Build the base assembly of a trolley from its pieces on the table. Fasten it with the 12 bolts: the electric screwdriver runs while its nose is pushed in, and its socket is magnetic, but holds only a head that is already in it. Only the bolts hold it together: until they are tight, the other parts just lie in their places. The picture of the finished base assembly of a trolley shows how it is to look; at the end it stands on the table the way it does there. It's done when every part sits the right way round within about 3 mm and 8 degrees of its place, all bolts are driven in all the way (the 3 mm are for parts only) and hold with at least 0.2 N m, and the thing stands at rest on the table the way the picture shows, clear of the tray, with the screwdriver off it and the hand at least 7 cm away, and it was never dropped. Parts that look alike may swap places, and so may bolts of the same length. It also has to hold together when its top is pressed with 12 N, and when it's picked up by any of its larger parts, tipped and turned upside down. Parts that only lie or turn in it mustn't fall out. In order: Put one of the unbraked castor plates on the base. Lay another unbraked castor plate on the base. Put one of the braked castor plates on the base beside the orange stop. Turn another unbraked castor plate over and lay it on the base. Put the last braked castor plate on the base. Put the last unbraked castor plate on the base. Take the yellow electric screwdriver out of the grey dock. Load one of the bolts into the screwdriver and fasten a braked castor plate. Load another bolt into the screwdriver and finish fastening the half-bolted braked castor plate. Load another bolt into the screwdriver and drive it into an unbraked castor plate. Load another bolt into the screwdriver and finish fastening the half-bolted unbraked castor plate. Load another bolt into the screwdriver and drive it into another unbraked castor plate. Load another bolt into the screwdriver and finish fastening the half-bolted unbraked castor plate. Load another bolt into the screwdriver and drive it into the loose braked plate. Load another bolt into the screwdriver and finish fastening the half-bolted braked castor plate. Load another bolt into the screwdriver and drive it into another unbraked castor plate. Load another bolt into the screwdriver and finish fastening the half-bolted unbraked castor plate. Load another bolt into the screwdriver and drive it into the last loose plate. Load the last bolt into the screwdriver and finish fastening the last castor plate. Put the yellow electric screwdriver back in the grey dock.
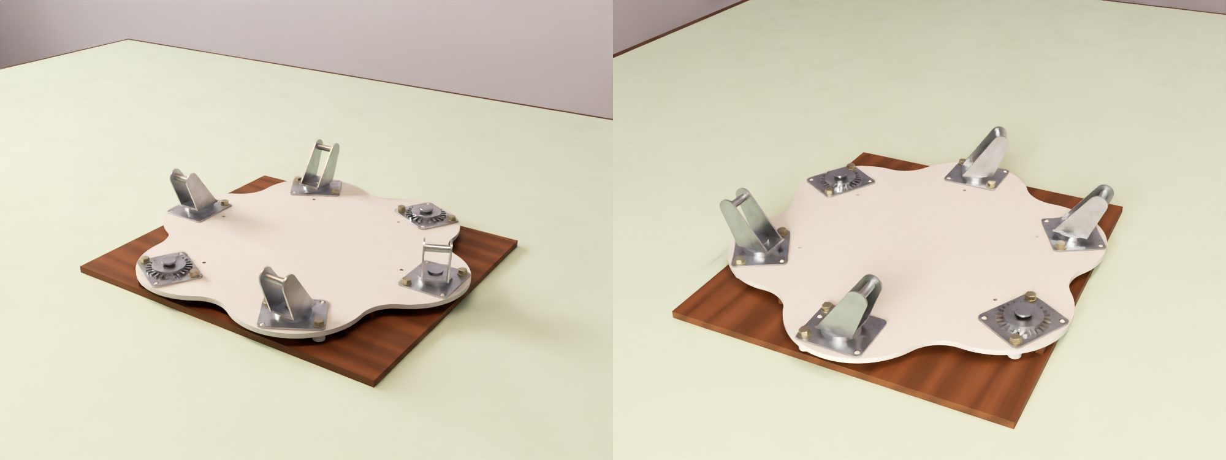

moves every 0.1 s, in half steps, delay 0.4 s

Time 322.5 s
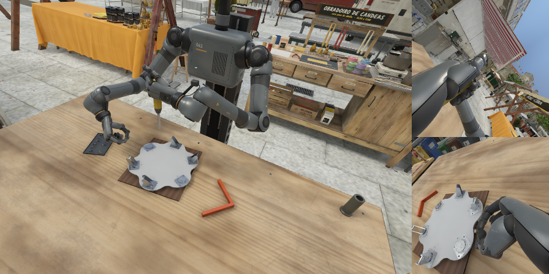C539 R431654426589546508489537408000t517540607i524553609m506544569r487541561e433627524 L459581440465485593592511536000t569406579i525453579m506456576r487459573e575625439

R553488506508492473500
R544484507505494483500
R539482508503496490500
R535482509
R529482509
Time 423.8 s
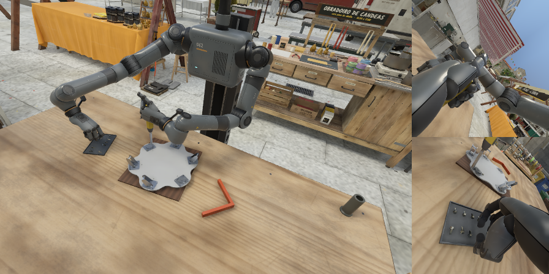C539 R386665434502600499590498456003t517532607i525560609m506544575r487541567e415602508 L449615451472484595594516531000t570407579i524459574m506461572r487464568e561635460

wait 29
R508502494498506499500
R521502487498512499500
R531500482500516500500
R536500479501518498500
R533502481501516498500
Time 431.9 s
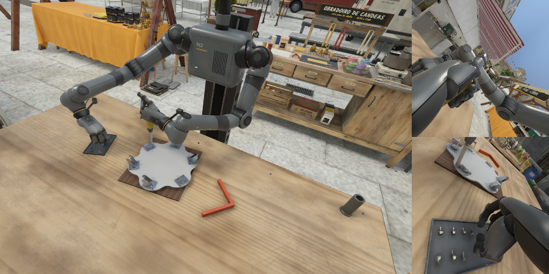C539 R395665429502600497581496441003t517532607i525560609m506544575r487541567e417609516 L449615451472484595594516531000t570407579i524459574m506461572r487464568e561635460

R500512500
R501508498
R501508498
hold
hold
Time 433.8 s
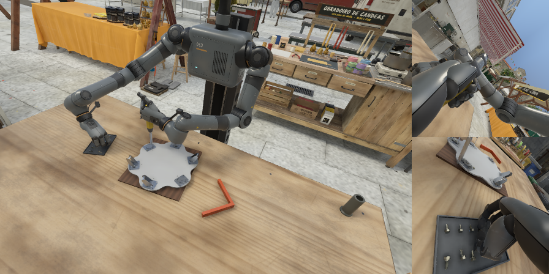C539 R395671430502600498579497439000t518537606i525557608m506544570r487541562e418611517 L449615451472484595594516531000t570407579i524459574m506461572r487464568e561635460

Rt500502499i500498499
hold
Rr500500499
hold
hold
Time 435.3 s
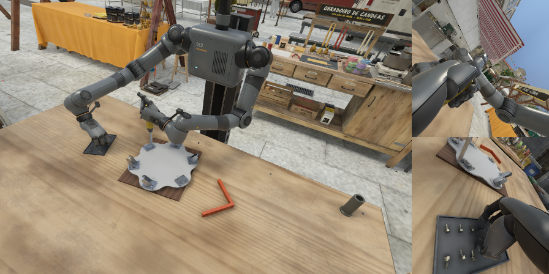C539 R395671430502600498579497439000t518539606i525554608m506544567r487542558e418611517 L449615451472484595594516531000t570407579i524459574m506461572r487464568e561635460

R498500499500530500500
R501502498501534498500m500500501r500500501e501512538
R501502498501536498500
R501500498500536500500
R499500498500538500500
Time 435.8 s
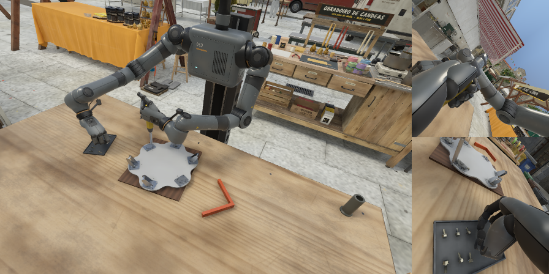C539 R396668430502600498573497432000t518539607i525554608m506544567r487542560e418612521 L449615451472484595594516531000t570407579i524459574m506461572r487464568e561635460

R501502498500538500500
R501502498500536500500
R501502498500536500500
R501502498500536500500
R501502498500538500500
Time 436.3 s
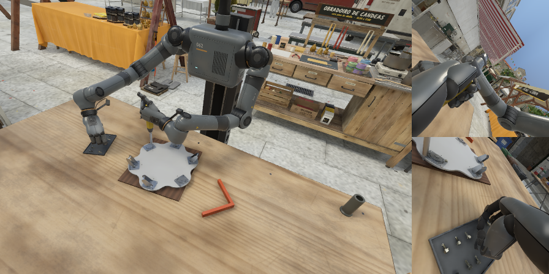C539 R396668430502600498546497411000t517539607i525554608m506544568r487542560e419615530 L449615451472484595594516531000t570407579i524459574m506461572r487464568e561635460

R499502498500538500500
R501502498499536502500
R501500498499536502500
R501502498500536500500
R499502496500538500500
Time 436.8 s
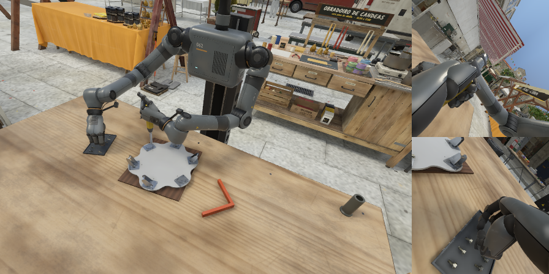C539 R396668429501600497508497400000t518539607i525554608m506544568r487542560e424621537 L449615451472484595594516531000t570407579i524459574m506461572r487464568e561635460

R501502498500538500500
R501500498500536500500
R501502498500536500500
R501504496502536501500
R501504498502536501500
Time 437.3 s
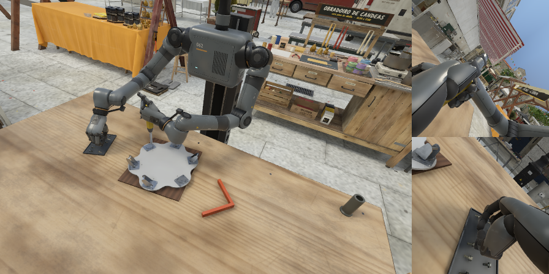C539 R396668429500600497476497403000t518539607i525554608m506544568r487542560e430625538 L449615451472484595594516531000t570407579i524459574m506461572r487464568e561635460

R501502498500536500500
R501502498500534500500
R501502498502530501500
R499508498502520501500
R499514498500510500500
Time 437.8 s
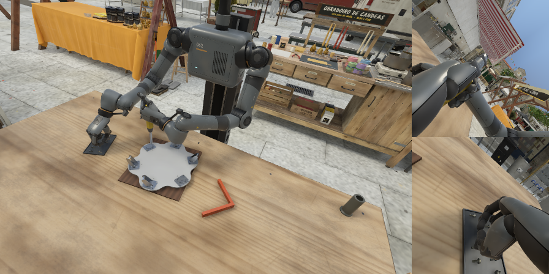C539 R396668429499600497441497419000t518539607i525554608m506544568r487542560e439631534 L449615451472484595594516531000t570407579i524459574m506461572r487464568e561635460

R501514498
R501514498
hold
hold
R498502499t501501500
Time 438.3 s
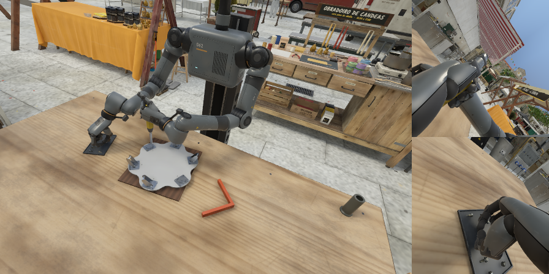C539 R396669429499600498426497433000t518539607i525554608m506544568r487542560e443633531 L449615451472484595594516531000t570407579i524459574m506461572r487464568e561635460

hold
hold
hold
hold
Rt499500500i500499500
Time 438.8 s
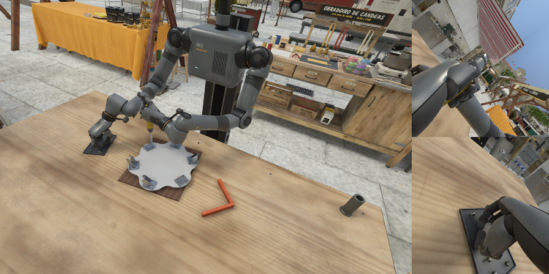C539 R396671429498600498426497433000t518539607i525554608m506544568r487542560e443633531 L449615451472484595594516531000t570407579i524459574m506461572r487464568e561635460

Rt500499500i500501500
Rt500498500i500502500
Rt500497500i500503500
Rt500495500i501505500m500500502r500499502
Rm500500504r500499504
Ri500503501m500500505r500499505
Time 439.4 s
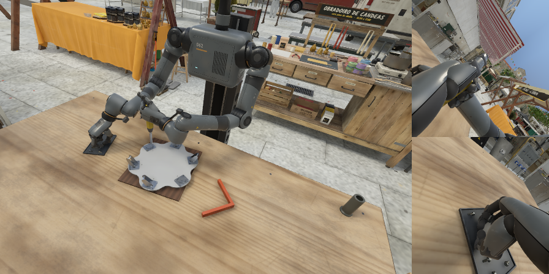C539 R396671429498600498426497433000t518539607i525554608m506544568r487542560e443633531 L449615451472484595594516531000t570407579i524459574m506461572r487464568e561635460

Rm500500504
Rt499499501r500500502
Rr500500501
Rm500500501
R499494498
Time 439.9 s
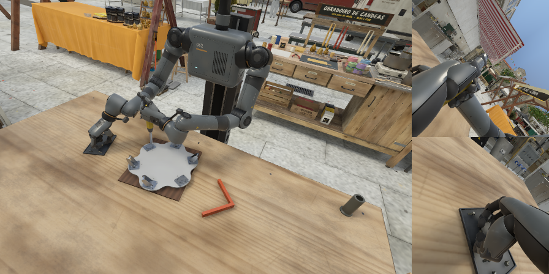C539 R396671429498600498426497433001t518534607i525560609m506544573r487540565e443633531 L449615451472484595594516531000t570407579i524459574m506461572r487464568e561635460

R500484500
R498480499500494500500
R499486498500484500500
R497490495499470498500
R495498496497456495500
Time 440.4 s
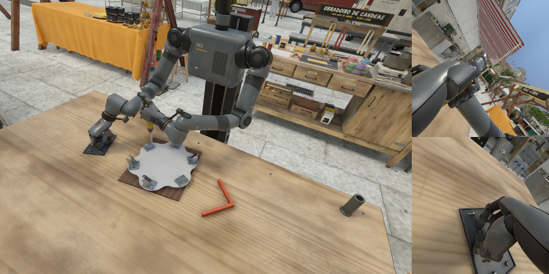C539 R396670429498600498426497433002t517533608i525560609m506544575r487540566e443633531 L449615451472484595594516531000t570407579i524459574m506461572r487464568e561635460

R493500496495448494500
R494500494495444494500
R495500494498444493500
R495500494498442493500
R494500492498442493500
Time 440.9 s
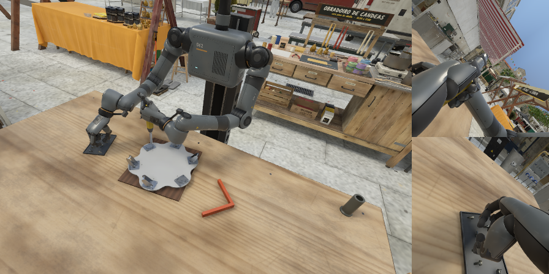C539 R396667428501600497443498418002t517533608i525560609m506544575r487540566e438631534 L449615451472484595594516531000t570407579i524459574m506461572r487464568e561635460

R494500492500444492500
R494500492500442492500
R494500492500442492500
R494498492502448494500
R495498494502454494500
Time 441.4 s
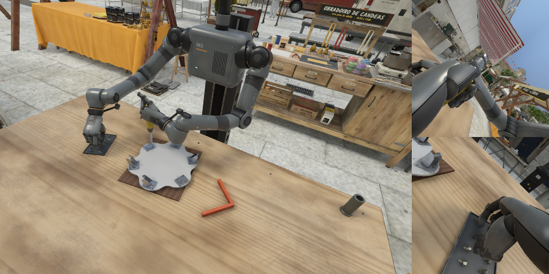C539 R395667427508600497493497400002t517533608i525560609m506544575r487540566e425622534 L449615451472484595594516531000t570407579i524459574m506461572r487464568e561635460

R497500495501464496500
R499502496502476499500
R501502498502488499500
hold
hold
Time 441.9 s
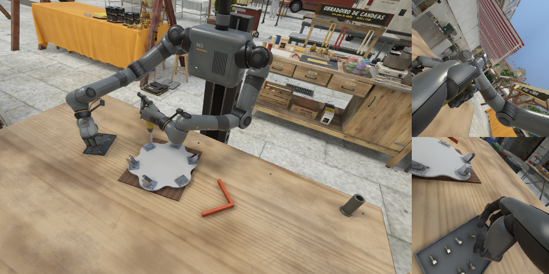C539 R394666425514599504546497411002t517533608i525560609m506544575r487540566e418611517 L449615451471484595594516531000t570407579i524459574m506461572r487464568e561635460

hold
hold
hold
hold
hold
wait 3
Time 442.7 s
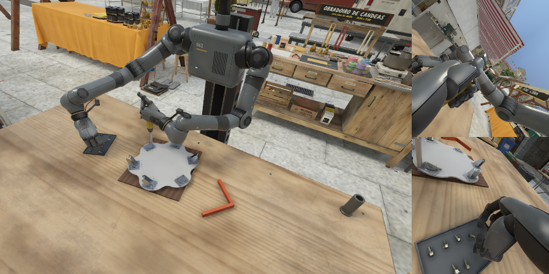C539 R394666425515599506553497415002t517533608i525560609m506544575r487540566e418610515 L449615451472484595594516531000t570407579i524459574m506461572r487464568e561635460

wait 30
R499504502
R501508504
R501510504
R501512504
R501512504
R499512502
R499512498
R499510498
R499508498
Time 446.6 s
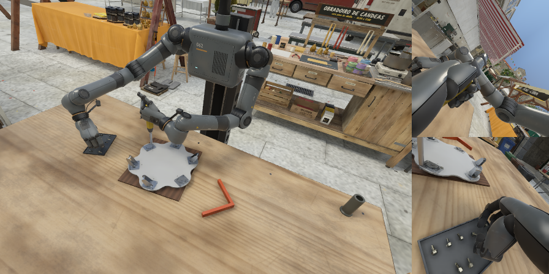C539 R394668426515599506553497415002t517533608i525560609m506544575r487540566e418611516 L449615451472484595594516531000t570407579i524459574m506461572r487464568e561635460

R500508500
R500506500
R498506499
R499506498
R501506498
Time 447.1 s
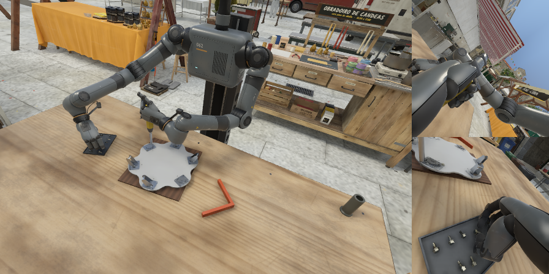C539 R394671426515599506553497415002t517533608i525560609m506544575r487540566e419611515 L449615451472484595594516531000t570407579i524459574m506461572r487464568e561635460

hold
R498502499
Rt501500500
hold
hold
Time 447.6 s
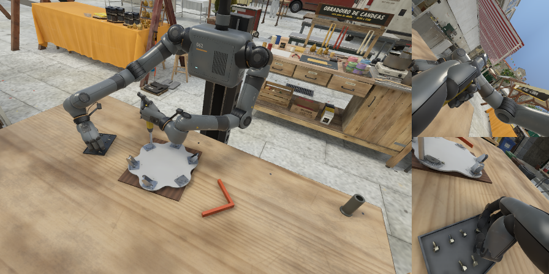C539 R394672427515599506553497415002t517533608i525560609m506544575r487540566e419611515 L449615451472484595594516531000t570407579i524459574m506461572r487464568e561635460

hold
R501500498
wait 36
R500502500i500499500
Rt500502499i500497499m500500499r500500499
R498504499t500503498i500496498m500500497r500500497
Rt500504499
Rm500500497r500500497
Ri500499500m500500497r500500497
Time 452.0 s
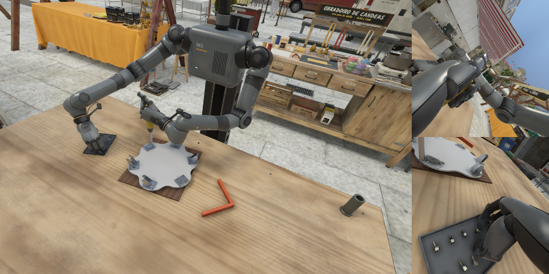C539 R394672427515599506553497415002t518533608i525560609m506544575r487540566e419611515 L449615451472484595594516531000t570407579i524459574m506461572r487464568e561635460

Rt500501500i500499500m500500497r500500497
R500502500t500501499i500499500m500500497
R500504500t500502500i500498500m500500497r500501498
hold
R501504498r500501499
